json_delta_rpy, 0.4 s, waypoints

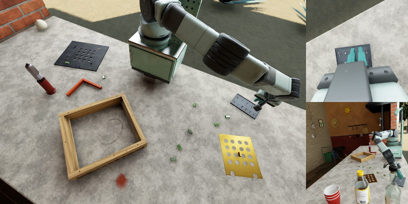R -34 593 66, -48 11 -87, 26 97 -2, 11. Camera 604 231 644, -51 -19 -84, -44 89 6

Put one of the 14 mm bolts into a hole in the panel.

{"arm": {"position": {"x": 0.9, "y": 3.2, "z": -17.0}, "rotation": {"roll": 1.3, "pitch": 0.6, "yaw": 2.0}}}
